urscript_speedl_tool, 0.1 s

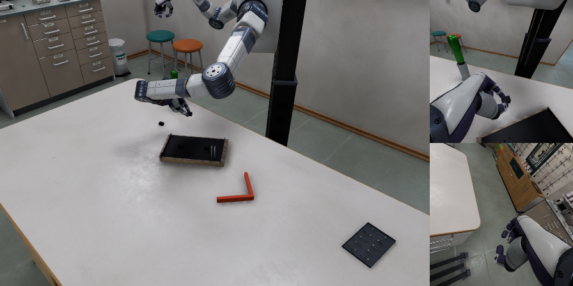R -284 516 1895, 0 100 0, -100 0 -8, 9, tips 17 30 106, 18 65 108, 6 44 74, -10 40 66, -21 39 59. L -120 729 1226, 63 76 -12, -18 -1 -98, 2, tips 15 -36 123, 16 -59 125, 6 -45 62, -10 -43 56, -22 -42 51. Base. Camera 856, 0 59 81, 100 0 0

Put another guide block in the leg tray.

speedl(in_tool([0.000, 0.000, 0.000, 0.00, 0.00, 0.00]), a=5) # right
rq_move(230) # right
set_thumb([0.000, 0.000, 0.000]) # right
set_index([0.000, 0.000, 0.000]) # right
set_middle([0.000, 0.000, 0.000]) # right
set_ring([0.000, 0.000, 0.000]) # right
set_little([0.000, 0.000, 0.000]) # right
speedl(in_tool([0.000, 0.000, 0.000, 0.00, 0.00, 0.00]), a=5) # left
rq_move(255) # left
set_thumb([0.000, 0.000, 0.000]) # left
set_index([0.000, 0.000, 0.000]) # left
set_middle([0.000, 0.000, 0.000]) # left
set_ring([0.000, 0.000, 0.000]) # left
set_little([0.000, 0.000, 0.000]) # left
set_base([-0.172, 0.132, 0.20])
